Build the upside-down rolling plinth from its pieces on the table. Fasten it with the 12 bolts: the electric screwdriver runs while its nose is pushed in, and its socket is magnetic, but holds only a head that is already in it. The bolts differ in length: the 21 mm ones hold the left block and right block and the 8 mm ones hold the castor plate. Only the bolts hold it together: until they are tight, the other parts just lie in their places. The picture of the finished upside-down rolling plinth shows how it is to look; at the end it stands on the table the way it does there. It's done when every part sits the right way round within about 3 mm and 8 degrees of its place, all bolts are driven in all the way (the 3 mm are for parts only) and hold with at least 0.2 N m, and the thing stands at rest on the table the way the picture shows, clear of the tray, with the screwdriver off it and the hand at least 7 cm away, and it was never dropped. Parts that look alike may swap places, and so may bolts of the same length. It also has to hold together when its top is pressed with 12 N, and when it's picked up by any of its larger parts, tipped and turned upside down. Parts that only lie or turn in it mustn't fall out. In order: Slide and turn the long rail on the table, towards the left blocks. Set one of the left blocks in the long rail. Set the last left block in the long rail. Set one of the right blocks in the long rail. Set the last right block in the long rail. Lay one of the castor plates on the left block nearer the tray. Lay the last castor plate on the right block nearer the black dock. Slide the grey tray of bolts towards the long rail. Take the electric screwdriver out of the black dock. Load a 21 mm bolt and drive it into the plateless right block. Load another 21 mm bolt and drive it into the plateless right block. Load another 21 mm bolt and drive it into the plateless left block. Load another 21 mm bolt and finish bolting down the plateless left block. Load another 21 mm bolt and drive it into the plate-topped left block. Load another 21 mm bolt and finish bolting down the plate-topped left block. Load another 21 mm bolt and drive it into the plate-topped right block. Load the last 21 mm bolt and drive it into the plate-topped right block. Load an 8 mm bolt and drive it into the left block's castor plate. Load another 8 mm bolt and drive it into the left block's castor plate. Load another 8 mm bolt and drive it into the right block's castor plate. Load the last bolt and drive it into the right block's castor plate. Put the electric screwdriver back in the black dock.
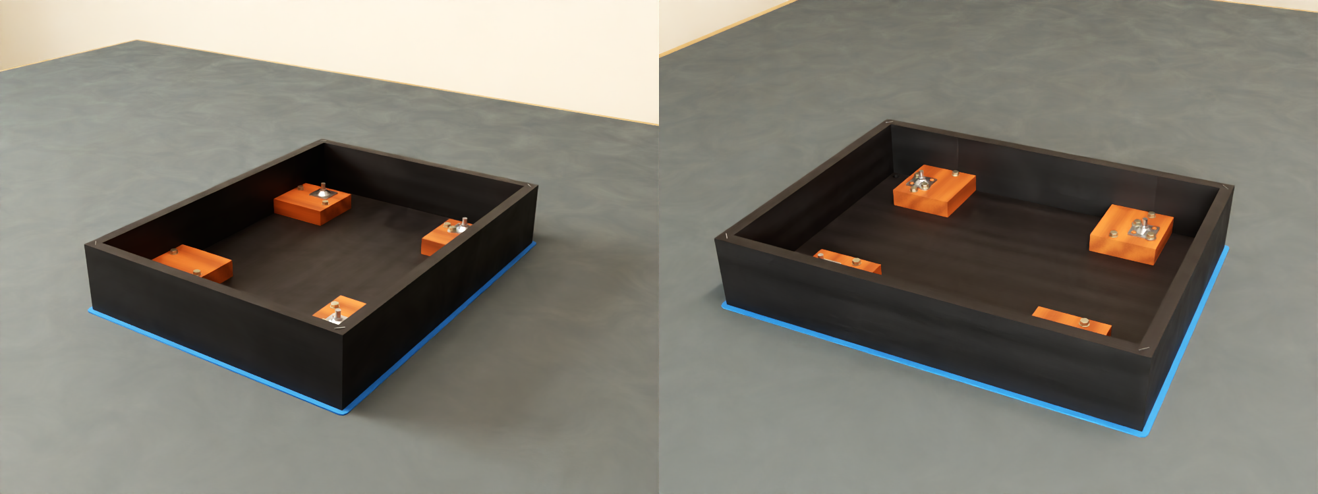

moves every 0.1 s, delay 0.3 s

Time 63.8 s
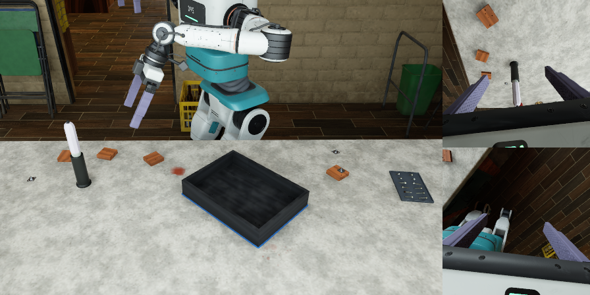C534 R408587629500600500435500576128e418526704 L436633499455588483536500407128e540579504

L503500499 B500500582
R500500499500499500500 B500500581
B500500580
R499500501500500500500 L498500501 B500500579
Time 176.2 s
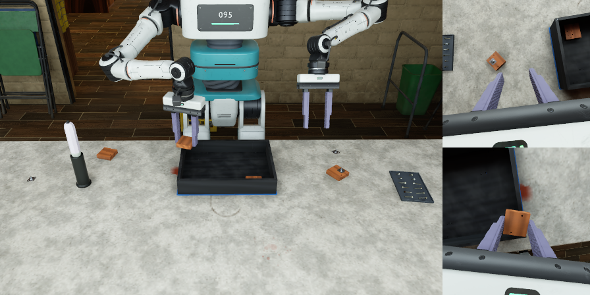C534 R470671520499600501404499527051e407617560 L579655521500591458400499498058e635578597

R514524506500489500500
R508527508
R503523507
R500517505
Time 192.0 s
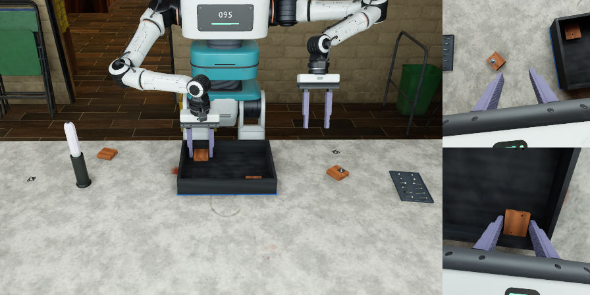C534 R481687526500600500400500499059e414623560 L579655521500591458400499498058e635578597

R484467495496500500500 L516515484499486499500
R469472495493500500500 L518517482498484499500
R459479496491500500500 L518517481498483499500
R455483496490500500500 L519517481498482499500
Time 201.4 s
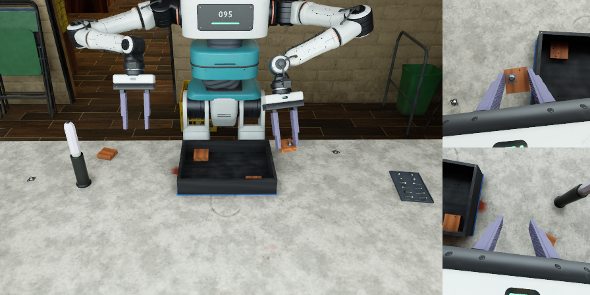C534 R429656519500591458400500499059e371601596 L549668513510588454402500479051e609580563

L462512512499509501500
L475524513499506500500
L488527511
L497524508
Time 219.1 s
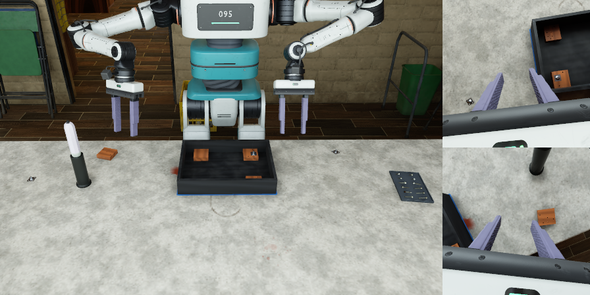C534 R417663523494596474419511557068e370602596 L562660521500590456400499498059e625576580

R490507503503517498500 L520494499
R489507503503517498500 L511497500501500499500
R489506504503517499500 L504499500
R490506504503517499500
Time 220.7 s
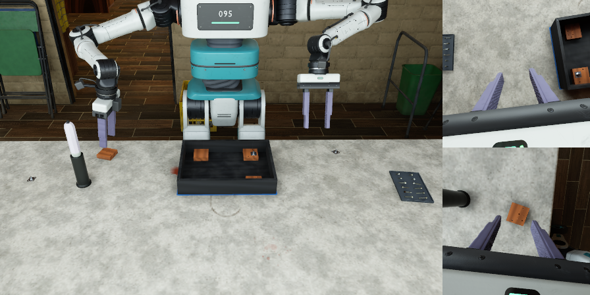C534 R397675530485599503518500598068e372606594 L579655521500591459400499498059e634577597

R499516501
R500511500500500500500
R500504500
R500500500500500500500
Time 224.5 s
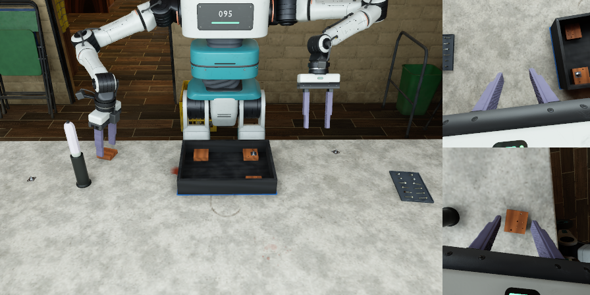C534 R395685531484598506530499595068e374609594 L579655521500591459400499498059e634577597

R500504500
R500503500
hold
hold
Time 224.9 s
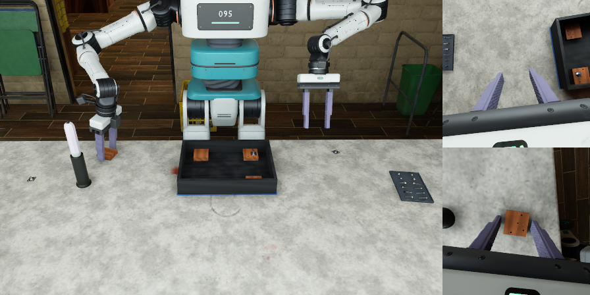C534 R395689531484598506530499595068e374611593 L579655521500591459400499498059e634577597

R500499500500500500460
R500499500500500500460
R500500500500500500460
R500500500500500500460
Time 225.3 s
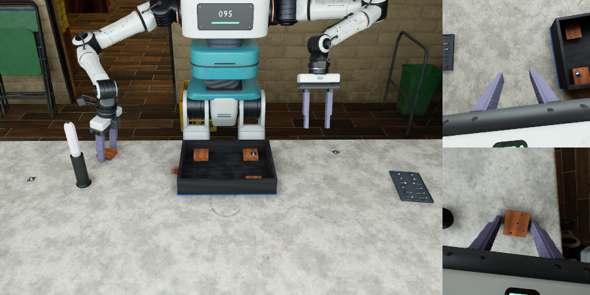C534 R395690531484598506530499595068e374611593 L579655521500591459400499498059e634577597

R500500500500500500490
R500500500500500500490
R500500500500500500490
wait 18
R500495500
R500486500
R505479497500497499500
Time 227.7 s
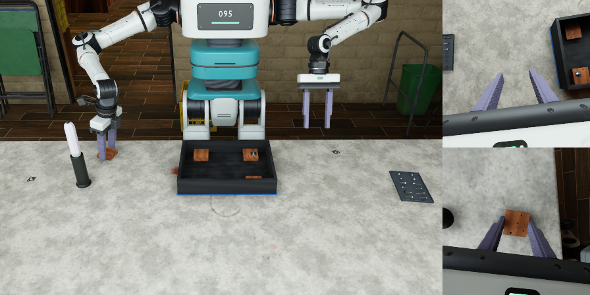C534 R395690531484598506530499595051e374611594 L579655521500591459400499498059e634577597

R513477494500491499500
R519478491501486499500
R524481489501483498500
R526484488501482497500
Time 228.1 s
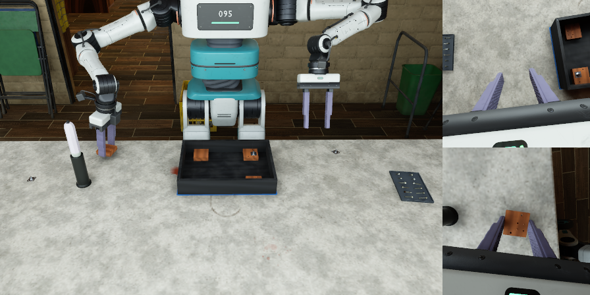C534 R396684531484599505528499596051e374609593 L579655521500591459400499498059e634577597

R526485488501482498500
R526487489500482498500
R527489488500482498500
R528492487500482498500
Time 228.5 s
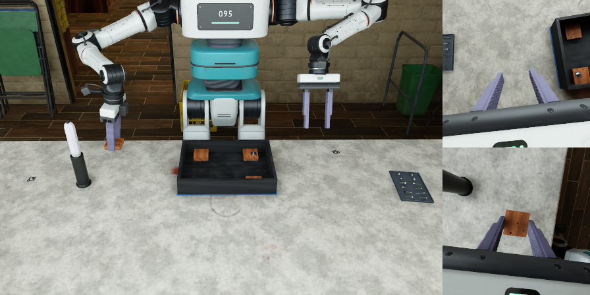C534 R407675525486599502500498600051e378609586 L579655521500591459400499498059e634577597

R528495487500482499500
R529497487500482499500
R530498486499482499500
R530500486499482499500
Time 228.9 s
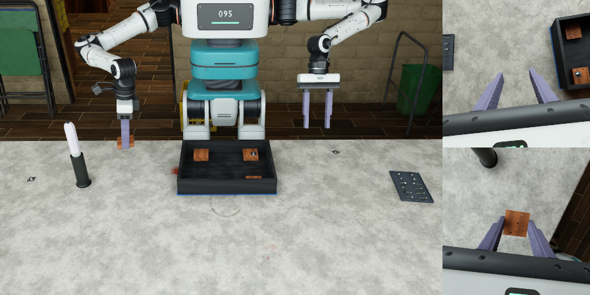C534 R418670520489599499475498597051e381610581 L579655521500591459400499498059e634577597

R530500486499482499500
R530500486499482499500
R530499485499482499500
R530499485499482499500
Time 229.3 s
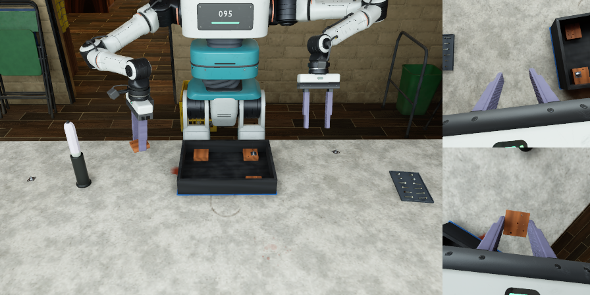C534 R431670514490599496449499586051e388611573 L579655521500591459400499498059e634577597

R529500487499482500500
R529500487498482500500
R530500486498482500500
R530500486498482500500
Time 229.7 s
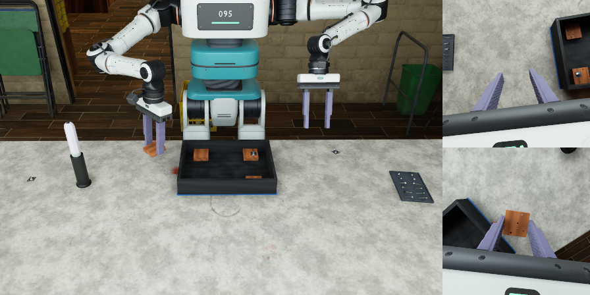C534 R447669506493600493425500566051e399612563 L579655521500591459400499498059e634577597

R530499486498482500500
R530499486498482500500
R530500486498482500500
R530501487498482501500
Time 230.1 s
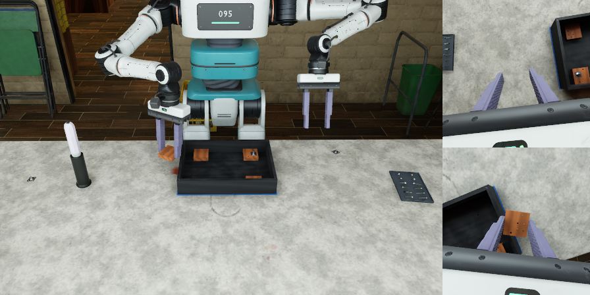C534 R460670500496599489409501542051e408611557 L579655521500591459400499498059e634577597

R530500487498482501500
R526508486498484501500
R520522484498488501500
R513528486498493500500
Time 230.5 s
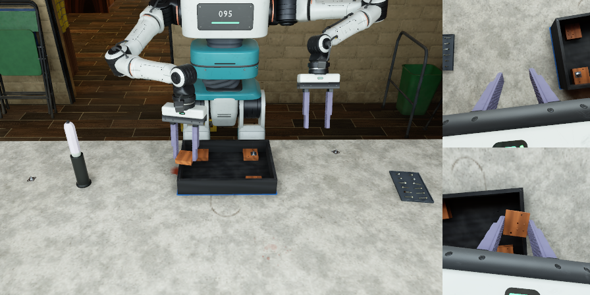C534 R474670494498599486401500515051e419609552 L579655521500591459400500498059e634577597

R505527490
R500521494
R499514496
R500508497
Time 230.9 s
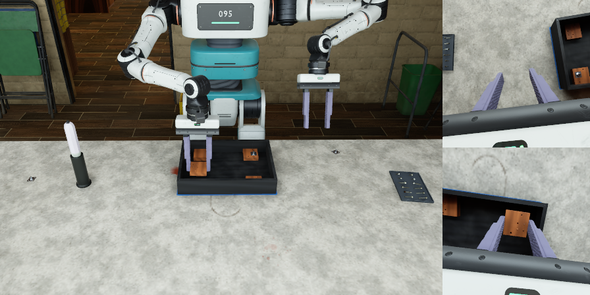C534 R482677489499599484400499500051e426611551 L579655521500591459400499498059e634577597

R500505499
R500503500
hold
hold
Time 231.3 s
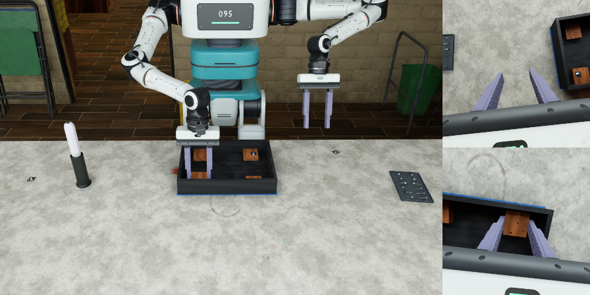C534 R482684486500599483400500499051e428613551 L579655521500591459400499498059e634577597

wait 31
R500501498
R500503497
R501503498
R500503499e501505501
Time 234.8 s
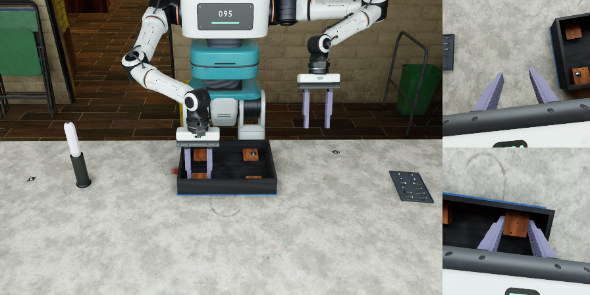C534 R482685486500599483400500500051e428614552 L579655521500591459400499498059e634577597

R500503499
R500503500
R500502500
R499503500
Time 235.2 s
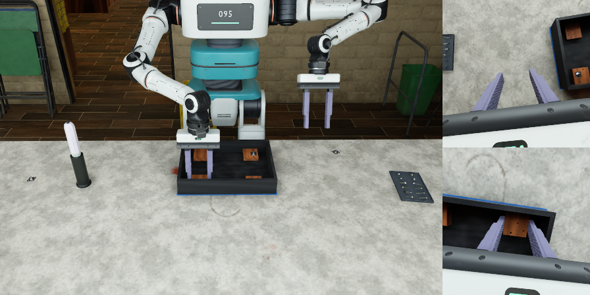C534 R482686485500599483400500499051e429615552 L579655521500591459400499498059e634577597

hold
R500502500
hold
hold
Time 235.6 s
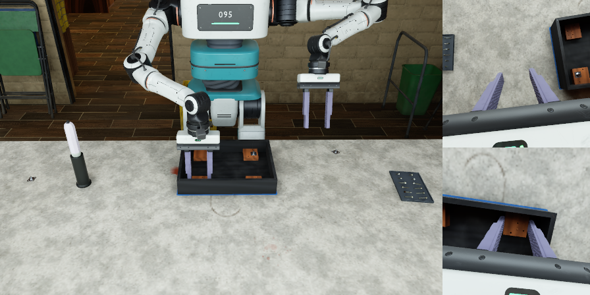C534 R482687485500599483400500499051e430615552 L579655521500591459400499498059e634578597

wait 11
R500501500
R500500500500500500514
R500500500500500500508
hold
hold
hold
hold
hold
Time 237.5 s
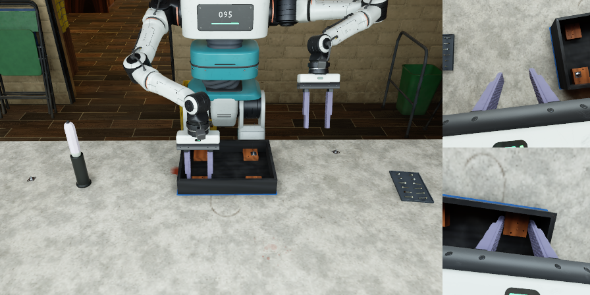C534 R482687485500599483400500500064e430616552 L579655521500591459400499498059e634578597

R500500500500500500504
hold
hold
hold
hold
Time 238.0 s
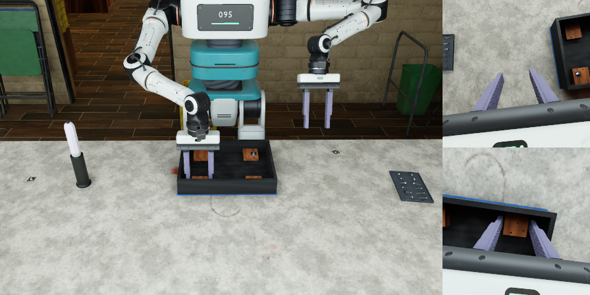C534 R482687485500599483400500500059e430616552 L579655521500591459400499498059e634578597

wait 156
R500499500 L500500500500500500460
R500493501 L503503502502499500460
R499484502 L507507505505499501460
R498474504 L512512508509498502500
R496467507 L517515510513497502473
R485469513 L519517513515496502500
R472476520 L519518514516496503500
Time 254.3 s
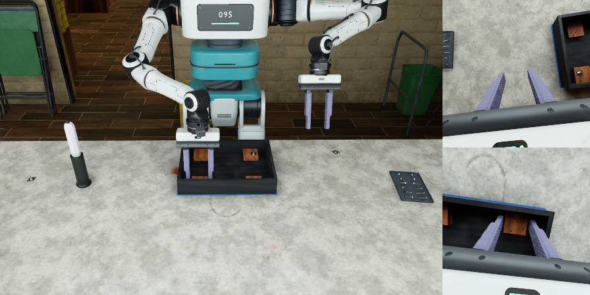C534 R482684486500599483400500500059e428614551 L580657522500593462400499497040e634578597

R463482524 L521519515517496502500
R461486526 L522519515517496501500
R460489526 L522519515517495501500
R460490525 L521518515517495501500
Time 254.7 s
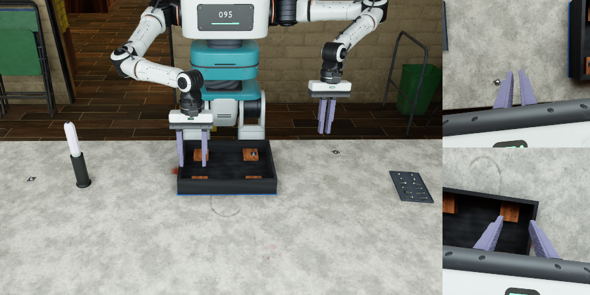C534 R475671491500598482400500500059e417610553 L588664527498599484401496491013e634579597

R460490525 L520517514516496501500
R461489526 L519516512514497500500e494509486
R460489526e468495529 L514516509510497499500
R461490525 L507517505506498500500
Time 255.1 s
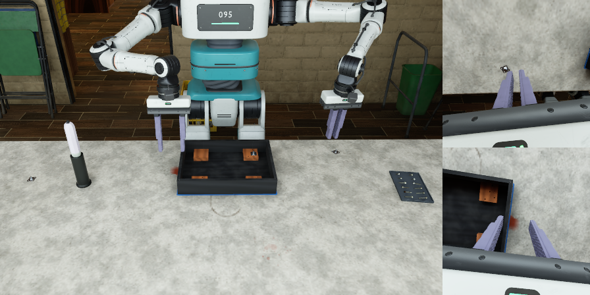C534 R457665503500598482400500500059e398607562 L598673534495599510402497483013e632581592

R464492522 L503514502
R470491518 L501510500
R478493514 L501508500500500499500
R485496510 L500505500
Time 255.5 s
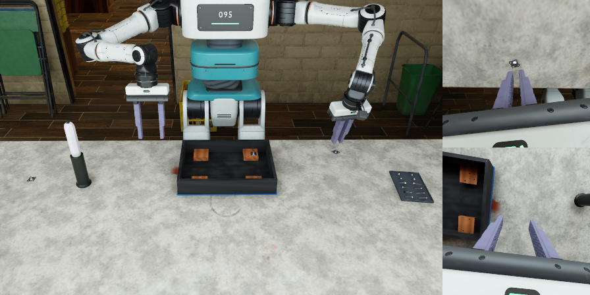C534 R440660514500598482400500499059e383605575 L604681538494596526402500478013e630585587

R492499505
L500501500
R500500500
hold
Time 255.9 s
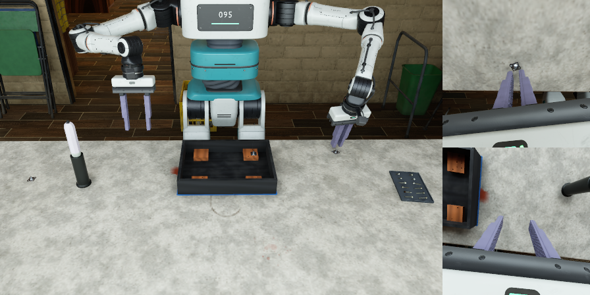C534 R429657520500598482400500499059e376601585 L604684538494596527402500478013e629586585

hold
hold
hold
hold
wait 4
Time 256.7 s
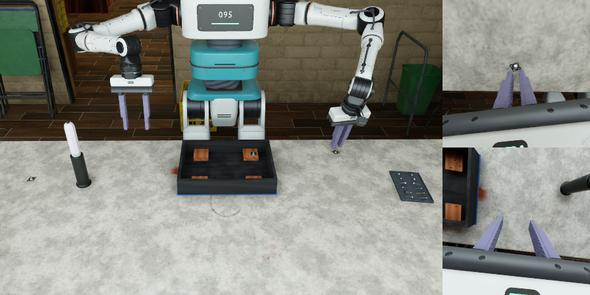C534 R429657521500599483400500500059e375601585 L604684538494596526402500478013e629586585

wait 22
L500503500
L501508500
L501508500
L500506500
L499505500
L500504500
hold
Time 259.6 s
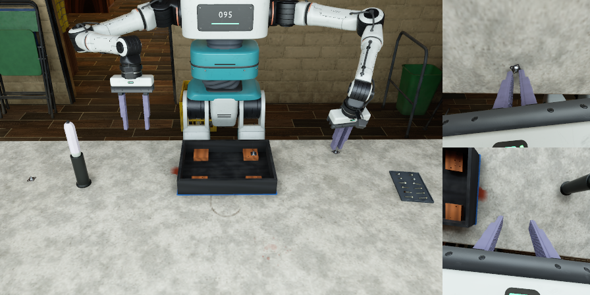C534 R429657521500599483400500500059e375601585 L605687538494596526402500478013e629587585

hold
L500500500500500500496
hold
hold
